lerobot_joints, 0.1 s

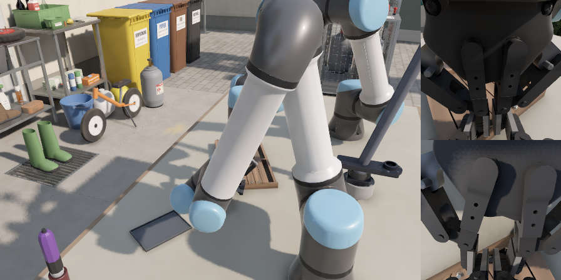R joints 49 29 100 130 90 -36, 359 133 812, 1 2 -100, 100 -8 1, 5. L joints -15 16 143 108 32 34, 363 150 808, -19 -92 -34, -98 20 0, 32. Camera 72 1046 1454, 34 -82 -47, -93 -38 -2
{"right_j1.pos": 49.2, "right_j2.pos": 28.7, "right_j3.pos": 100.3, "right_j4.pos": 130.5, "right_j5.pos": 89.8, "right_j6.pos": -36.4, "right_grip.pos": 5, "left_j1.pos": -14.7, "left_j2.pos": 16.2, "left_j3.pos": 142.5, "left_j4.pos": 107.9, "left_j5.pos": 32.3, "left_j6.pos": 34.2, "left_grip.pos": 37}

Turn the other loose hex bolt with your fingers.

{"right_j1.pos": 49.3, "right_j2.pos": 30.3, "right_j3.pos": 101.4, "right_j4.pos": 132.6, "right_j5.pos": 90.1, "right_j6.pos": -37.0, "right_grip.pos": 0, "left_j1.pos": -14.5, "left_j2.pos": 16.4, "left_j3.pos": 142.0, "left_j4.pos": 107.3, "left_j5.pos": 32.5, "left_j6.pos": 34.0, "left_grip.pos": 0}
